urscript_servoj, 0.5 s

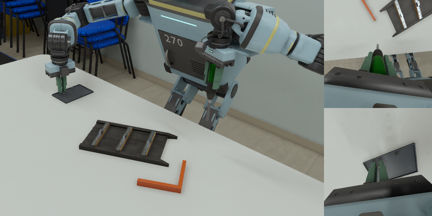R joints 83 60 -65 105 -108 87 -39, 477 -347 785, 0 0 -100, -99 17 0, 8. L joints 125 67 -75 127 105 -105 43, 387 300 1021, 0 0 -100, -33 -94 0, 31. Torso joints 384. Base. Camera 1241 741 1461, -70 -51 -50, -62 78 8
servoj([1.4473, 1.0533, -1.1414, 1.8359, -1.8889, 1.5271, -0.6781]) # right
rq_move(236) # right
servoj([2.1857, 1.1658, -1.3089, 2.2090, 1.8338, -1.8380, 0.7497]) # left
rq_move(183) # left
set_torso([0.384])
set_base([0.000, 0.000, 0.0000])

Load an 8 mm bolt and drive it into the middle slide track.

servoj([1.4336, 1.0501, -1.1489, 1.8285, -1.9013, 1.5086, -0.6793]) # right
rq_move(234) # right
servoj([2.1866, 1.1652, -1.3083, 2.2084, 1.8354, -1.8393, 0.7502]) # left
rq_move(255) # left
